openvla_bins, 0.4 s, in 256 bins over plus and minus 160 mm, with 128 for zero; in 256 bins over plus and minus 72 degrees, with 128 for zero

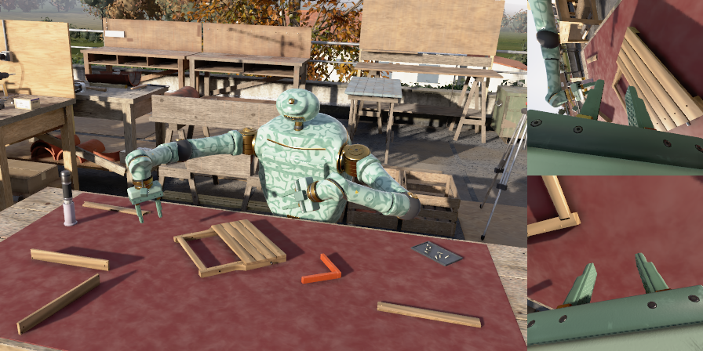R -405 147 1780, 10 91 40, -88 27 -39, 58. L 72 88 1686, -73 25 64, 23 97 -11, 32. Base. Camera 826, 3 -94 -33

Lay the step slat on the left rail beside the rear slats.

103 120 157 126 116 125 135 128 128 128 128 128 128 75 128 128 128
